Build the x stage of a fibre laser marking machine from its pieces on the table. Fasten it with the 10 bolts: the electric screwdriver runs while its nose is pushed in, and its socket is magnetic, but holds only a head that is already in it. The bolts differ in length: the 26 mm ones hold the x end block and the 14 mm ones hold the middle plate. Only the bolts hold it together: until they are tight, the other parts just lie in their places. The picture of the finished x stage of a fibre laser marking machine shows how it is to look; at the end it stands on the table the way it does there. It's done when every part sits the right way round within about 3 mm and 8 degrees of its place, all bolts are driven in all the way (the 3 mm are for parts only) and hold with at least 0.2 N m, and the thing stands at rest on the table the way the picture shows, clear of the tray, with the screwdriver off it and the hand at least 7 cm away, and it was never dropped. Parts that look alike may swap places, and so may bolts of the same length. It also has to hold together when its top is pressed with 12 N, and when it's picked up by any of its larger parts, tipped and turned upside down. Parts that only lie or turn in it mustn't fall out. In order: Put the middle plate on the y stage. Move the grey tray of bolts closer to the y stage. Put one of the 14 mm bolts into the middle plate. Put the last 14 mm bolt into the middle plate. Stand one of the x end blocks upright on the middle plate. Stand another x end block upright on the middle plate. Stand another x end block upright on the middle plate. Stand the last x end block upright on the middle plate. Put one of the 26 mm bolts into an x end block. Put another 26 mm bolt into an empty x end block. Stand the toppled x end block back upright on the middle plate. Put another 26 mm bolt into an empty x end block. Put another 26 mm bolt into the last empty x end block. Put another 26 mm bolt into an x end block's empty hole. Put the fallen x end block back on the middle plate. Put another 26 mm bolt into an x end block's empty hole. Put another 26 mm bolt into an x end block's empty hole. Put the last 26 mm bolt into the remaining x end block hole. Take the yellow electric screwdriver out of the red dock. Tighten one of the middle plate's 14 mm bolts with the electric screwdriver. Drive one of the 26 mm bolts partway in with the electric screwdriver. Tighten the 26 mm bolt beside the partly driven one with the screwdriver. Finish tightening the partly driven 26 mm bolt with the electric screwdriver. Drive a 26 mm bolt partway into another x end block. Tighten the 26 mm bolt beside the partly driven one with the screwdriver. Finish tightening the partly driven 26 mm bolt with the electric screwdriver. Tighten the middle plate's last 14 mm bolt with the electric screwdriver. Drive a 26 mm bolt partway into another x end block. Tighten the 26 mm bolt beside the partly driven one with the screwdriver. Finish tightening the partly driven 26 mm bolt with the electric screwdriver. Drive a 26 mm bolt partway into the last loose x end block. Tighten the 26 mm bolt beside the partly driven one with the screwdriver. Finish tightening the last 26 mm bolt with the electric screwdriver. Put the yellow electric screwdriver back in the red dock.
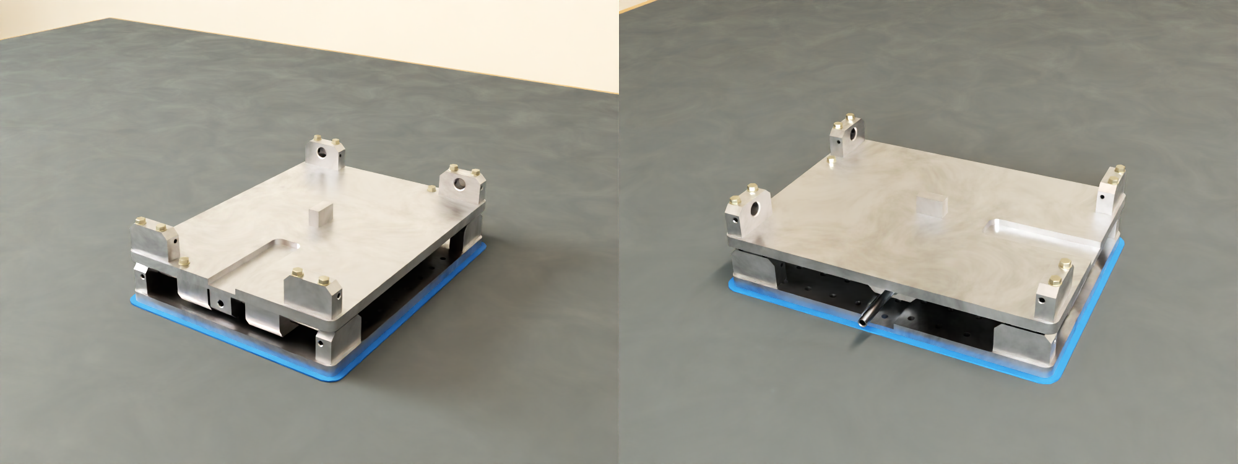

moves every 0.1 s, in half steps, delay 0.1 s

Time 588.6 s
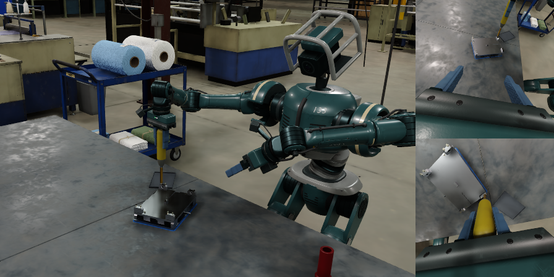C520 R460650637500600500427500569034e485623702 L525631547443563553568500573090e631588524

hold
hold
hold
R500510500
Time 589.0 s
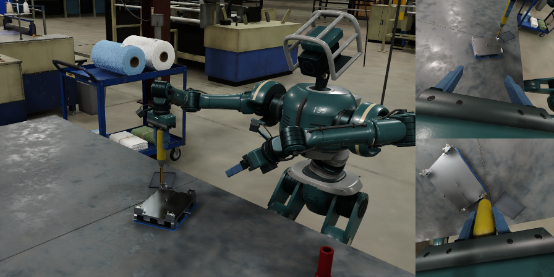C520 R460650637500600500427500569034e485623702 L525631547443563553568500573090e631588524

R500512500
hold
hold
hold
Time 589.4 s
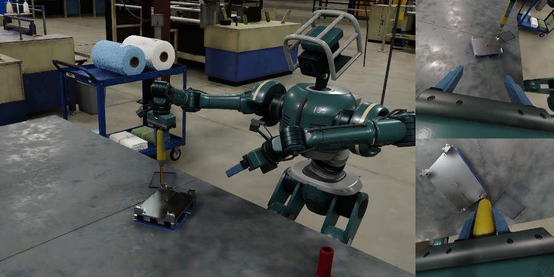C520 R460650637499600500427500569034e485623702 L525631547443563553568500573090e631588524

hold
hold
hold
R500512500
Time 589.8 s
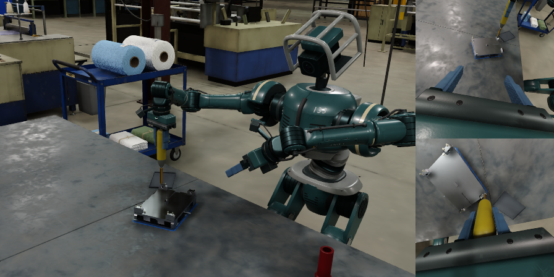C520 R460650637500600500427500569034e485623702 L525631547443563553568500573090e631588524

hold
hold
hold
hold
